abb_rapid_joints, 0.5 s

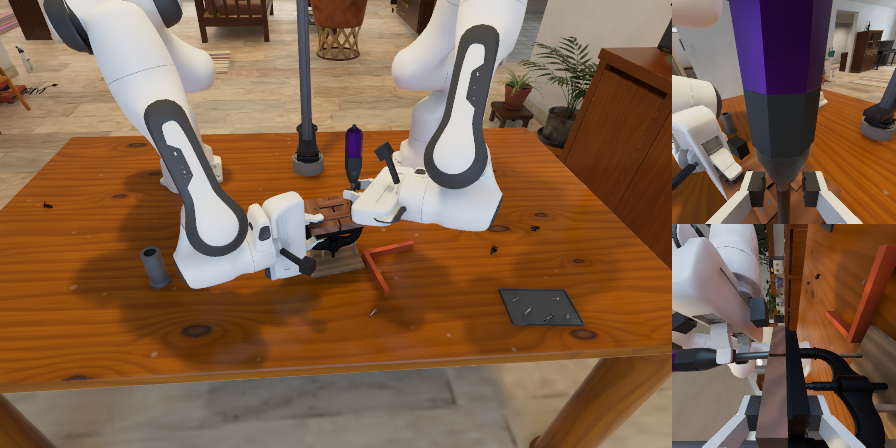R joints 3 40 19 118 79 81 -65, 470 16 133, -40 92 0, 0 0 -100, 34. L joints -6 20 16 132 67 89 23, 431 95 204, -48 -87 -11, -87 49 -8, 30. Camera 1118 3 669, -78 6 -63, 7 100 1
T_ROB_R: MoveAbsJ [2.6,40.1,19.0,118.1,79.3,81.2,-65.2], vmax, fine, tool0;
T_ROB_R: g_MoveTo 33.8;
T_ROB_L: MoveAbsJ [-5.7,20.2,15.8,132.4,67.1,89.2,23.4], vmax, fine, tool0;
T_ROB_L: g_MoveTo 30.4;

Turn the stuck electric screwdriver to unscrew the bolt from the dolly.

T_ROB_R: MoveAbsJ [2.6,40.0,19.0,118.2,79.4,81.4,-65.1], vmax, fine, tool0;
T_ROB_R: g_MoveTo 0.0;
T_ROB_L: MoveAbsJ [-1.0,32.1,17.0,111.3,42.2,104.0,30.1], vmax, fine, tool0;
